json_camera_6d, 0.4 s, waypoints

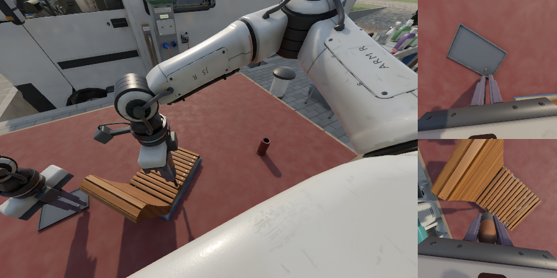R -119 99 429, 0 64 76, -13 -76 64, 33. L -450 232 487, 5 66 75, 35 -72 60, 10. Base. Head -25 50. Camera 554, 0 -64 -77
{"right": {"position": [-0.119, 0.099, 0.429], "rotation": [-0.992, 0.099, -0.083, -0.129, -0.758, 0.639], "gripper": 0.033}, "left": {"position": [-0.450, 0.232, 0.487], "rotation": [-0.935, -0.233, 0.266, 0.350, -0.718, 0.601], "gripper": 0.010}, "base": [0.000, 0.000, 0.000], "head": [-0.438, 0.872]}

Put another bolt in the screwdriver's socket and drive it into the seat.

{"right": {"position": [-0.119, 0.096, 0.426], "rotation": [-0.992, 0.099, -0.084, -0.129, -0.758, 0.639], "gripper": 0.000}, "left": {"position": [-0.450, 0.232, 0.487], "rotation": [-0.935, -0.233, 0.266, 0.350, -0.718, 0.602], "gripper": 0.010}, "base": [0.000, 0.000, 0.000], "head": [-0.437, 0.872]}
